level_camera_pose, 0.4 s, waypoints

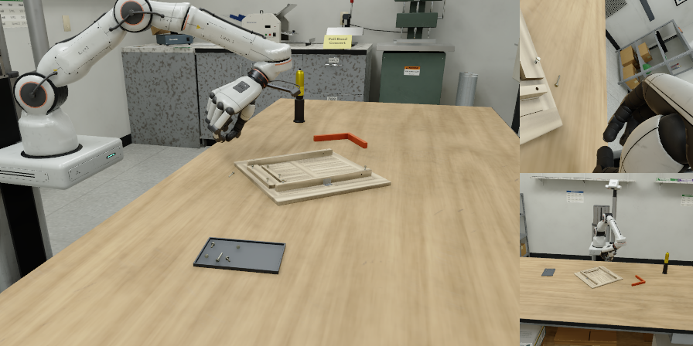R -111 348 1228, -37 92 12, -59 -13 -80, 0, tips 24 51 155, 26 82 156, 9 62 106, -14 57 94, -30 55 85. Base. Camera 1167, 0 34 94, 100 1 0
R472587557463592512441487420000t500500500i500500500m500500500r500500500l500500500 B500500500

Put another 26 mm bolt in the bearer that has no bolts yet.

R476588551481597515413490451000
